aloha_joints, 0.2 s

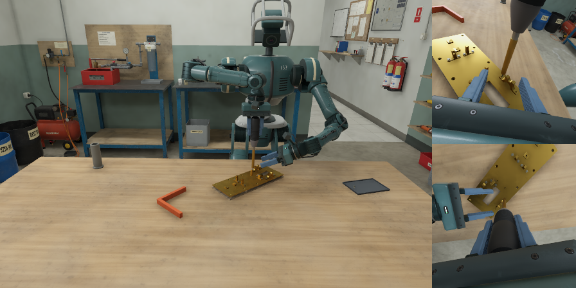R joints 102 33 -99 99 -81 86 -118, 464 -116 960, 1 0 -100, 5 -100 0, 37. L joints 47 16 -57 70 107 -64 104, 473 -71 830, -19 -88 -43, -98 21 0, 56. Torso joints 358. Base. Camera 1585 -283 1347, -93 1 -37, 0 100 0
[0.815, 0.286, -0.993, 1.229, 1.864, -1.111, 1.811, 0.51, 1.780, 0.571, -1.732, 1.726, -1.413, 1.493, -2.057, 0.33, 0.358, 0.000, 0.000, 0.000]

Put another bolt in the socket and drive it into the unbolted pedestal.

[0.815, 0.286, -0.993, 1.230, 1.864, -1.110, 1.812, 0.51, 1.778, 0.571, -1.733, 1.720, -1.416, 1.492, -2.062, 0.25, 0.358, 0.000, 0.000, 0.000]
